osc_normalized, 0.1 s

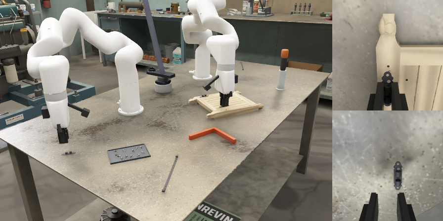R 139 -762 73, 0 0 -100, 77 -64 0, 22. L 470 -131 78, 1 0 -100, -86 52 -1, 9. Camera 1088 -1303 596, -58 71 -39, 78 62 -3

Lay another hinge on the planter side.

[0.000, 0.000, 0.000, 0.000, 0.000, 0.000, 0.50, 0.003, -0.001, -0.017, 0.000, 0.000, 0.000, 1.00]
